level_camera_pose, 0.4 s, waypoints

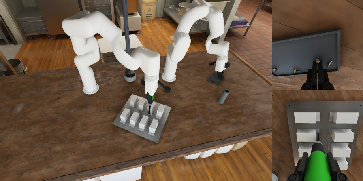R 89 666 615, 5 100 -1, -42 1 -91, 34. L 721 833 1006, 19 95 -27, 81 0 58, 2. Camera 1624, 0 71 70, 100 0 0
R522666404505600499458501409034 L680708502519595473581500558002

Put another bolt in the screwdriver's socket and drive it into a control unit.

R523667404504600499458501409000 L680709501518595473581501558000
